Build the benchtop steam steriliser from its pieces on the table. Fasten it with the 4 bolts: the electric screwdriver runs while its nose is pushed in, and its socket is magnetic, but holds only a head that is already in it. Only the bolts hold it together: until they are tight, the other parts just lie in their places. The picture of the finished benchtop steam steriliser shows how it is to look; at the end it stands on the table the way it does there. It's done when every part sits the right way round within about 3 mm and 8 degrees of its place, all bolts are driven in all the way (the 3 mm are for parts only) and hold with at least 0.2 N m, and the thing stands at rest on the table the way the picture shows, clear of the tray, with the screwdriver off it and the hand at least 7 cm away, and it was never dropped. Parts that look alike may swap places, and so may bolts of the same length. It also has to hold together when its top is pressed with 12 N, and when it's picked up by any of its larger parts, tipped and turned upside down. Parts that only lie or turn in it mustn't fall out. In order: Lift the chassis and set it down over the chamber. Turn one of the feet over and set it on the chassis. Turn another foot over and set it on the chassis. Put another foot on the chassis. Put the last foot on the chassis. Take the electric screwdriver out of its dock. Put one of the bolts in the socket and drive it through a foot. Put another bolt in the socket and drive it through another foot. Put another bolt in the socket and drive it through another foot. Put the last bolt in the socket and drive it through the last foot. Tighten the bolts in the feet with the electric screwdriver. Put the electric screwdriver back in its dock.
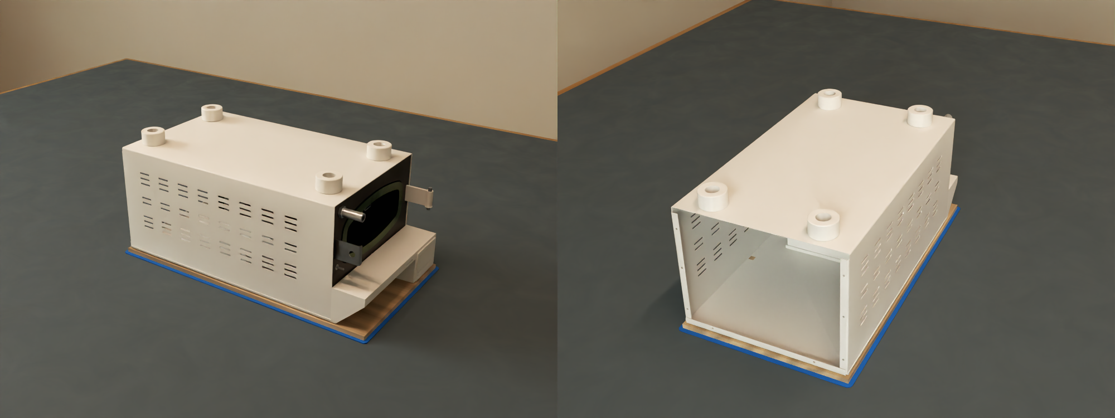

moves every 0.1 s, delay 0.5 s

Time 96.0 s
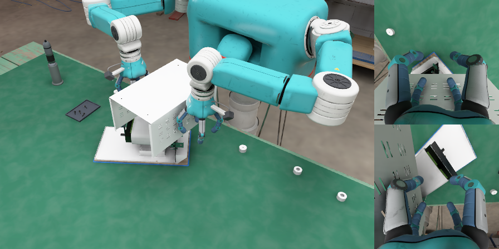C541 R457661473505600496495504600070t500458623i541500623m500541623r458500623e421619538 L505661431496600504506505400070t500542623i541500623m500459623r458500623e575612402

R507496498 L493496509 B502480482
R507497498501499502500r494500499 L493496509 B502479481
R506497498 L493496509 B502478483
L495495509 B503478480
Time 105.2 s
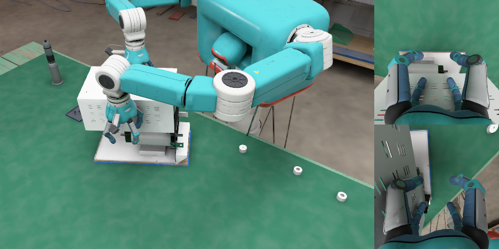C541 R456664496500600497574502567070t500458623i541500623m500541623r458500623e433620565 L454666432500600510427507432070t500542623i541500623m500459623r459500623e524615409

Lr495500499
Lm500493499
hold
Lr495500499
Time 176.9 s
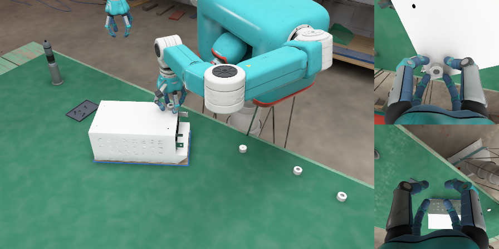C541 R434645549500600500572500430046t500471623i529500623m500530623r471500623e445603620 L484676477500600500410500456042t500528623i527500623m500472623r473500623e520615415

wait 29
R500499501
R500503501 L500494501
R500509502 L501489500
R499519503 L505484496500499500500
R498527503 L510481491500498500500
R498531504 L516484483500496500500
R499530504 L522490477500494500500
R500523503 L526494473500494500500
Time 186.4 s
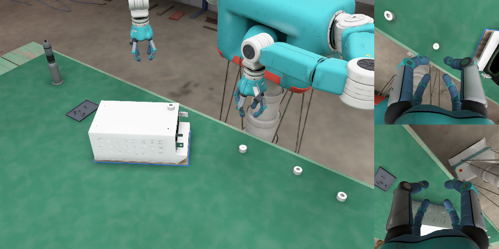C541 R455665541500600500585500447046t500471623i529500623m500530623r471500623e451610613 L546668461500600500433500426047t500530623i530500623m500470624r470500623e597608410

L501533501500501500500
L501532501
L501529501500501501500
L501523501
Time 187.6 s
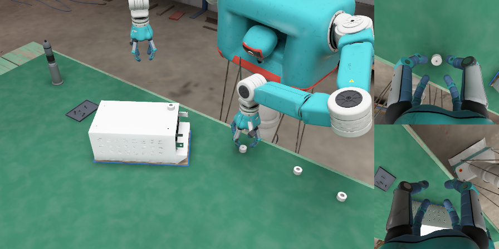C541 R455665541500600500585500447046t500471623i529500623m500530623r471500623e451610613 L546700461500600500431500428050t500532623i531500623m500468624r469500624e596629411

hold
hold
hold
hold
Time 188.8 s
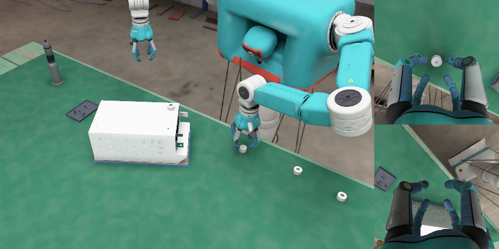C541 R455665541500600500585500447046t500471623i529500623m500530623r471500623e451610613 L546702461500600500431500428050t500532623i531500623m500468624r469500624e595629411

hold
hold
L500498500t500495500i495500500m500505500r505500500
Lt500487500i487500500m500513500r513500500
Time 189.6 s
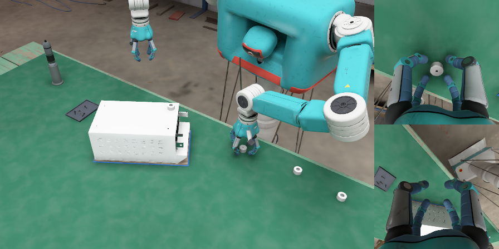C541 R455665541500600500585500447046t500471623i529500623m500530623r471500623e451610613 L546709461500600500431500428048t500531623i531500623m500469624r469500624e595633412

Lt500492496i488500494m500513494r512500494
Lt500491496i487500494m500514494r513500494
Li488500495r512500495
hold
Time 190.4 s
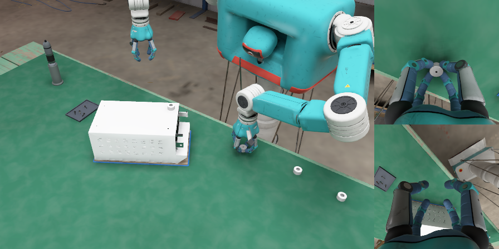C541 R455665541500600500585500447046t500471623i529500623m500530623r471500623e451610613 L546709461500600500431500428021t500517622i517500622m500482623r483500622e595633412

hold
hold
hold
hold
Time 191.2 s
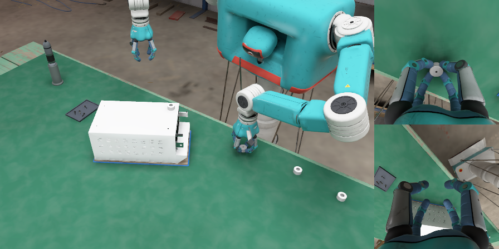C541 R455665540500600500585500447046t500471623i529500623m500530623r471500623e451610613 L546709461500600500431500428021t500517622i517500622m500482623r483500622e595633412

R502498498499500499500 L501496500
R506496494496499496500 L500492501
R512493487491498492500 L498485501502496502500
R520490479486498487500 L495477502506490505500
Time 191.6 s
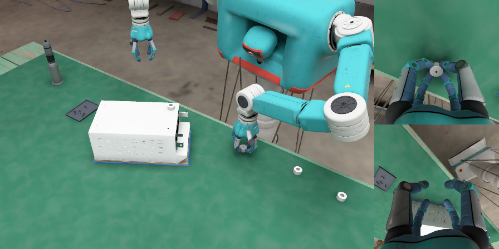C541 R455665540500600500585500447046t500471623i529500623m500530623r471500623e451610613 L546709461500600500431500428021t500517622i517500622m500482623r483500622e595633412

R525488472482498484500 L491473503511485508500
R527487469480497483500 L489472505515480509500
R528487469480497482500 L487472506518477510500
R528487468479497482500 L486472506519476509500
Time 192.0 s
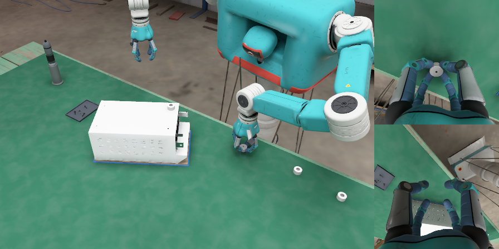C541 R457665538505600496585494448046t500471623i529500623m500530623r471500623e451611613 L546707461499600501431500427021t500517622i517500622m500482623r483500622e596632412

R527487468478497482500 L485472506521476508500e522500497
R527487469478497482500 L485472506522477507500
R528488469479498482500 L486472506523478506500
R528489468479498483500 L486472506524480505500
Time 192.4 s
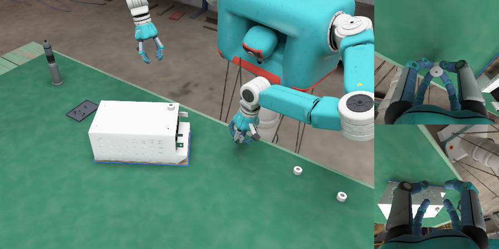C541 R468660525528591470582461458046t500471623i529500623m500530623r471500623e451614613 L541696463485598517452508413021t500517622i517500622m500482623r483500622e606630409

R528488468478498483500 L485472506526481504500
R528488468477499483500 L485473506527482502500
R528488468478500483500 L486473506528483501500
R527488469479500484500 L485472506528484501500
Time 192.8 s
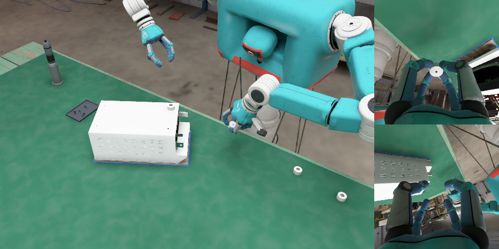C541 R482654509554563444566427482046t500471623i529500623m500530623r471500623e450625611 L533682466463584540486537408021t500517622i517500622m500482623r483500622e615631408

R523490474482499486500 L485472506529486500500
R516493482487500490500 L485473507530488499500
R511495489492500494500 L485473507531490498500
L486473507531492498500t500492497
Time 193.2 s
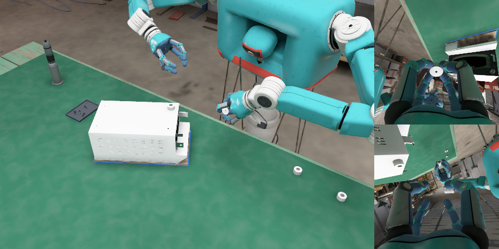C541 R493649496566531431548412507046t500471623i529500623m500530623r471500623e452644602 L527672469449566555505566425021t500517622i517500622m500482623r483500622e620636409

L486474507531494498500
L485474507530495498500
L487477507526497498500
L491484505519498498500t500492496
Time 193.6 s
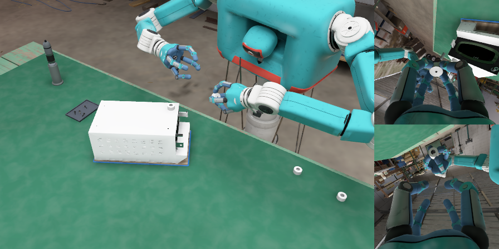C541 R502645485569502428531409528046t500471623i529500623m500530623r471500623e458660594 L520660472437539567518591464021t500517622i517500622m500482623r483500622e621644411

L496490503511499499500i488501495r511501495
L499495502505500500500i488501495r511501495
Li488501495r511501495
L500498501i488501495r511501495
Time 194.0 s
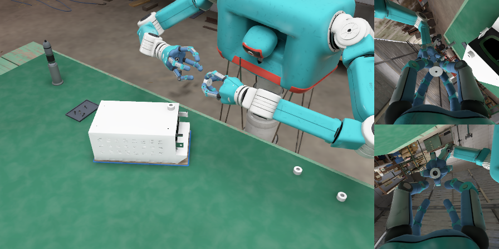C541 R502645485569500428530409529046t500471623i529500623m500530623r471500623e458661593 L512647475431507572524596514021t500516623i517500622m500482623r483500622e618655416

Lr511501495
Lr511501495
Li488501494r511501495
Li488501494r511501495
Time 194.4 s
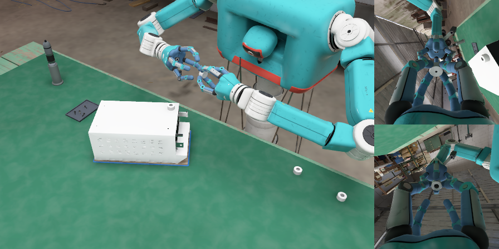C541 R502645485570500428530409529046t500471623i529500623m500530623r471500623e458661593 L511645476431500572525594524021t500516623i517500623m500482623r483500622e617658418

Li488501494r511501495
Li488501495r511501495
Li488501495r511501495
Li488501495r511501495
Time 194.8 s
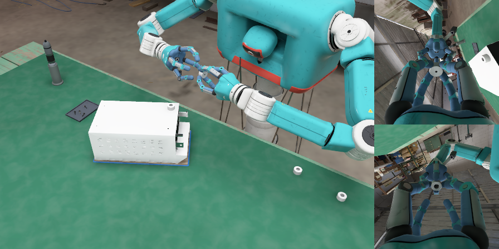C541 R502645485570500428530409529046t500471623i529500623m500530623r471500623e458661593 L511645476431500572525594524021t500516623i517500623m500482623r483500622e616658418

Li488501494r511501495
Li488501494r511501495
Li488501494r511501495
R501498500 Li488501494r511501495
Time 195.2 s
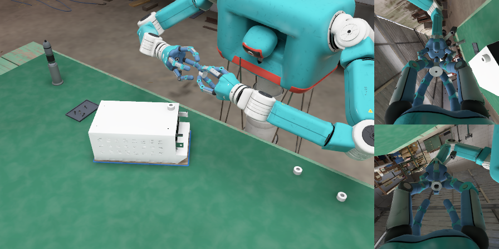C541 R502645485570500428530409529046t500471623i529500623m500530623r471500623e458661593 L511645476431500572525594524021t500516623i517500623m500482623r483500622e616658418

R502498499 Lr511501495
R504499497 Lr511501495
R507498493 Li488501495r511501495
R510498490 Li488501495r511501495
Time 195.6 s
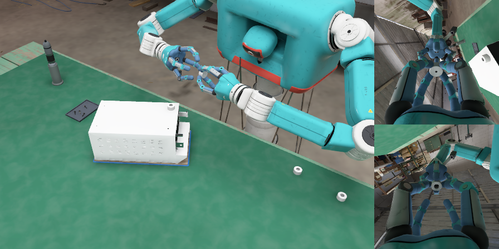C541 R502645485570500428530409529046t500471623i529500623m500530623r471500623e458661593 L511645476431500572525594524021t500516623i517500623m500482623r483500622e616658418

R511498490 Li488501495r511501495
R511498491 Li488501494r511501495
R508497493 Li488501494r511501495
R505498496 Li488501494r511501495
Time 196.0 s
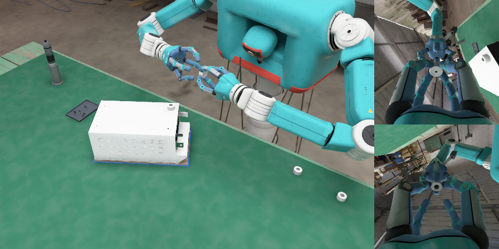C541 R503645484570500428530409529046t500471623i529500623m500530623r471500623e458661591 L511645476431500572525594524021t500516623i517500622m500482623r483500622e616658418

Li488501494r511501495
Li488501494r511501495
Rt500505500i496500500m500496500r504500500 Li488501494r511501495
Rt500512500i489500500m500488500r512500500 Li488501494r511501495
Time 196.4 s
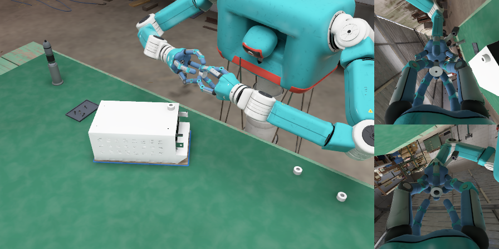C541 R508645479570500428530409529046t500471623i529500623m500530623r471500623e458660587 L511645476431500572525594524021t500516623i517500623m500482623r483500622e616658418

Rt500512500i489500500 Li488501494r511501495
Rt500513500i488500500m500488500r512500500 Lr511501495
Rt500506500m500494500r506500500 Lr511501495
R501498500t500500499 Li488501494r511501495
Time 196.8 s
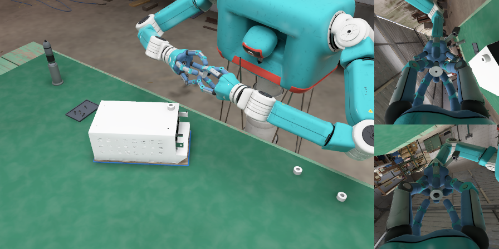C541 R508645478570500428530409529042t500473623i528500623m500528623r472500623e458660586 L511645476431500572525594524021t500516623i517500622m500482623r483500622e616658418

Rt500505497i495500497m500494497r506500497 Lr511501495
Rt500509495i491500494m500489494r511500494 Li488501495r511501495
Rt500512494i487500492m500485492r515500492 Li488501495r511501495
Rt500511495m500486493r514500493 Li488501495r511501495
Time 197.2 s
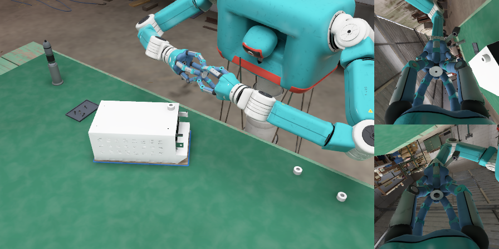C541 R508645478569500428530409529022t500483625i518500624m500519624r482500624e458660586 L511645476431500572525594524021t500516622i517500622m500482623r483500622e616658418

Ri487500494r513500494 Li488501494r511501495
Li488501494r511501495
Li488501494r511501495
hold
Lt500496498i494500497m500506497r505500498
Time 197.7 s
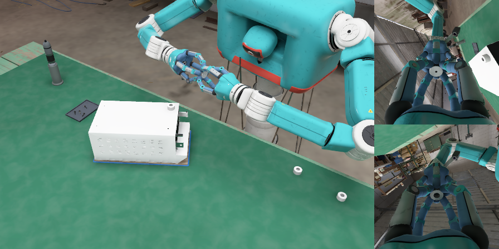C541 R508645478570500428530409529021t500483623i517500622m500517623r483500623e458660586 L511645476431500572525594524021t500516622i517500623m500482623r483500622e616658418

Lt500501500i501500500m500499500r499500500
Lt500502500i502500500m500498500r498500500
Lt500503500i503500500m500497500r497500500
Lt500504500i503500500m500497500r496500500
Lt500509500i508500500m500492500r491500500
Lt500509500i509500500m500492500r491500500
Lt500507500m500493500
Lr496500500
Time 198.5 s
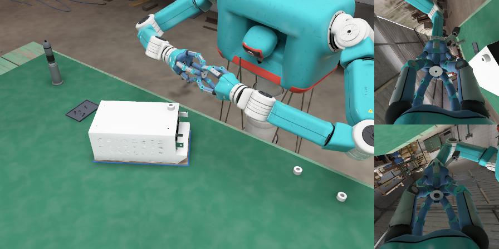C541 R508645478570500428530409529021t500484623i517500622m500517623r483500623e458660586 L511645476431500572525594524025t500519623i520500623m500480623r481500623e616658418

hold
hold
hold
Ri488499495
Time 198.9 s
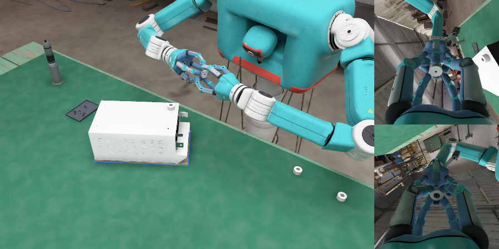C541 R508645478570500428530409529021t500484623i517500622m500517623r483500623e458660586 L511645476431500572525594524042t500528623i528500623m500472623r473500623e616658418

Ri488499495
Ri488499495
Ri488499494r513499493
Ri488499494r513499493
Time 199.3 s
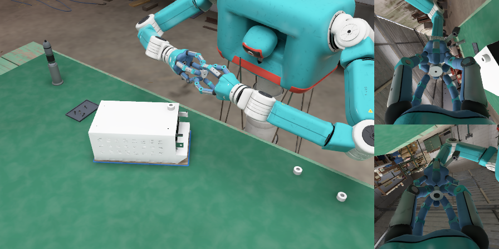C541 R508645478570500428530409529021t500484623i517500622m500517623r483500623e458660586 L511645476431500572525594524045t500529623i529500623m500471623r471500623e616658418

Ri488499494r513499493
Ri488499495r513499494
Ri488499495r513499494
R499498502i488499495r513499494 L502498499
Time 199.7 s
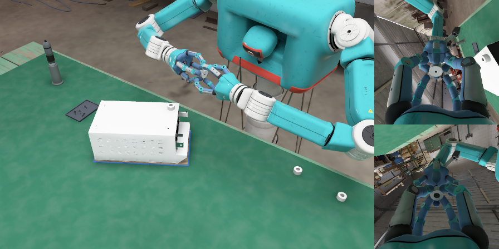C541 R508645478570500428530409529021t500484623i517500623m500517623r483500623e458660586 L511645476431500572525594524045t500529623i529500623m500471623r471500623e616658418

R497499505i487499494r513499493 L504498497
R491499507501500502500i487499494r513499494 L509500494498500500500t500503500i502500500m500498500r497500500
R482500509504500504500i487499494r513499494 L516503490495500499500
R473503508509500508500i487499494r513499494 L523508486490500498500
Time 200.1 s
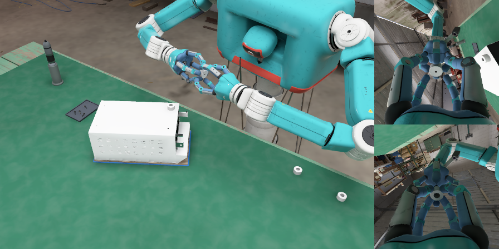C541 R508645478570500428530409529021t500484623i517500623m500517623r483500623e458660586 L511645476431500572525594524045t500529623i529500623m500471623r471500623e616658418

R463507504515500513500i487499494r513499494 L530514484482501496500m500499500
R456509500519500517500i488499494r513499494e482456497 L535519483477503495500
R453509498520500519500i487499494r513499494 L537521482475504495500e532468492
R453510498521500520500i487499494r513499494 L537523483474505494500
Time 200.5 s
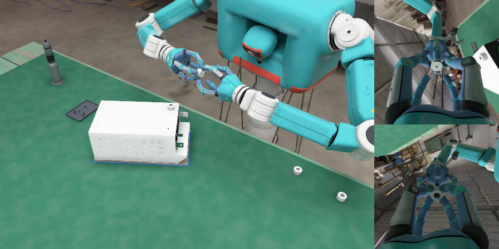C541 R502646481569506428534409525021t500484623i517500623m500517623r483500623e456658589 L516647472431504572526595519049t500532623i531500623m500469623r469500623e621656417

R452511497521501520500i488499494r513499494 L537523483474506493500
R451510497521501520500i488499494r513499494 L537523484474507493500
R452511498521501520500i488499494r513499494 L537523484474508493500
R453511497521501520500i488499494r513499494 L537523484475510492500
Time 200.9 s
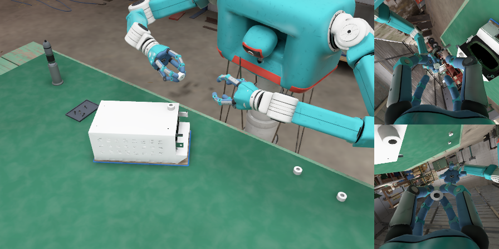C541 R483651481563542435556417501021t500484623i517500623m500517623r483500623e449640589 L531656464435534568532593485050t500532623i531500623m500469623r468500623e635644412

R454511497521501520500i488499494r513499494 L536524484476511491500
R453511497521501520500i488499494r513499494 L536524483477511491500
R454512497521501520500i488499494r513499494 L537523483477512490500
R456512497520501519500i488499494r513499494 L537523484478513489500
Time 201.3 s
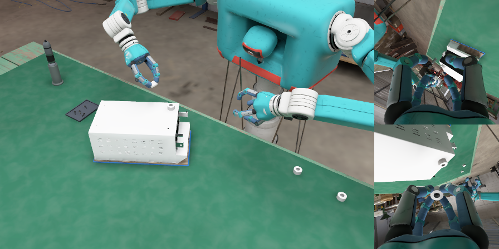C541 R461658481545576454577441477021t500484623i517500623m500517623r483500623e446625579 L547668456447564555537576447050t500532623i531500623m500469623r468500623e645630411

R460513497518500518500i488499494r513499494 L536524485479513488500
R468512497514500515500i488499494r513499494 L536524485479514488500
R481509498509500510500i488499494r513499494 L536524484480515487500
R492506500504500505500i488499494r513499494 L533524486482513487500
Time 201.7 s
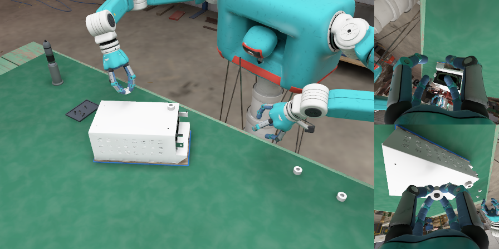C541 R440664480519596481589475462021t500484623i517500623m500517623r483500623e449616562 L564680448466587536534547419050t500532623i531500623m500469623r468500623e651622413

Ri488499494r513499494 L528523489486511488500
Ri488498494r513498494 L520519492490509491500
Ri488498494r513498494 L512514495494505495500
Ri488498494r513498494 L505508498
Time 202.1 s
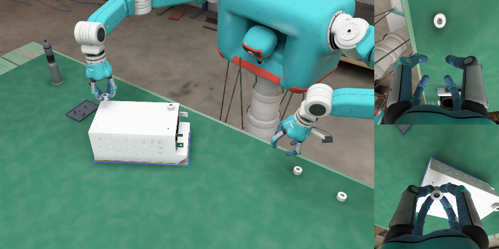C541 R427669480501600500591499459021t500484623i517500623m500517623r483500623e455614547 L580691440489599513520515403050t500532623i531500623m500469623r468500623e653620413

Ri488498494r513498494
Ri488498494r513498494
Ri488498494r513498494 L501498501
Ri488498494r513498494
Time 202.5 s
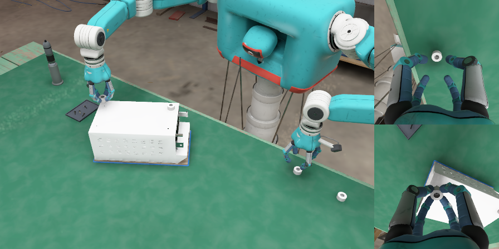C541 R427670480500600500591500459021t500484623i517500623m500517623r483500623e455614547 L587699437500600501511501401050t500532623i531500623m500469623r468500623e653624413

Ri488498494r513498494
Ri488498494r513498494
Ri488498494r513498494
Ri488498494r513498494
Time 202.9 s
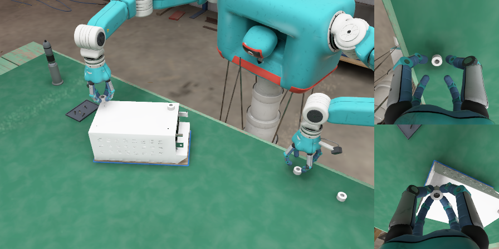C541 R427670480500600500591499459021t500484623i517500623m500517623r483500623e455614547 L587700437500600500511500401050t500532623i531500623m500469623r468500623e653625413

Ri488498494r513498494
Ri488498494r513498494
Ri488498494r513498494
Ri488498494r513498494
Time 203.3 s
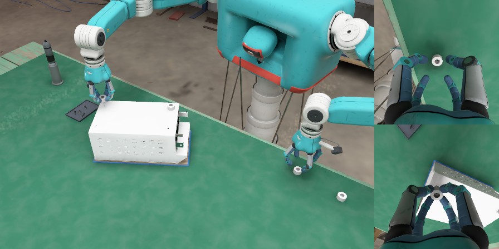C541 R427670480500600500591499459021t500484623i517500623m500517623r483500623e455614547 L587700437500600500511500401050t500532623i531500623m500469623r468500623e653625413

Ri488498494r513498494
Ri488498494r513498494
Ri488498494r513498494
Ri488498494r513498494
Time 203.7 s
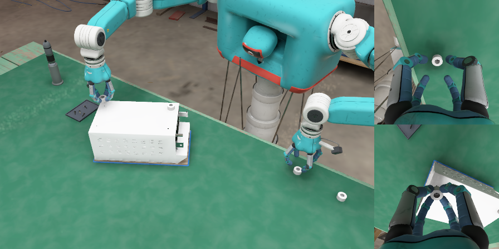C541 R427670480500600500591499459021t500484623i517500623m500517623r483500623e455614547 L587700437500600500511500401050t500532623i531500623m500469623r468500623e653625413

Ri488498494r513498494 L500499500
R500501500i488498494r513498494 L500502500
R500504500i488498494r513498494 L501505500
R501508501i488498494r513498494 L501510500
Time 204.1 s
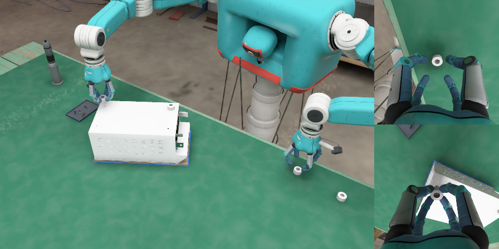C541 R427670480500600500591499459021t500484623i517500623m500517623r483500623e455614547 L587700437500600500511500401050t500532623i531500623m500469623r468500623e653625413

R501509501i488498494r513498494 L501514500
R501508500i488498494r513498494 L501513500
R501506500i488498494r513498494 L501510500
R500503501i488498494r513498494 L500506500
